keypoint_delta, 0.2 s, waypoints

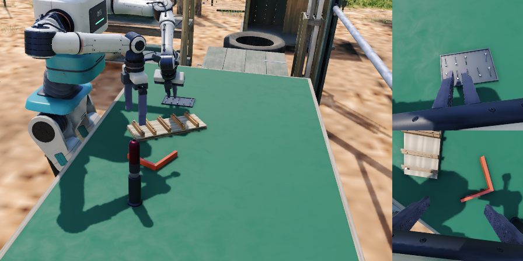R -178 671 1360, 0 100 0, 46 0 -89, 128. L -66 790 1820, 8 81 58, 99 0 -14, 18. Base. Camera 1598, 3 47 88, 100 -6 0

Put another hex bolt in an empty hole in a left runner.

R500500500499500500500501500 L501513500497495507497495505 B500500500
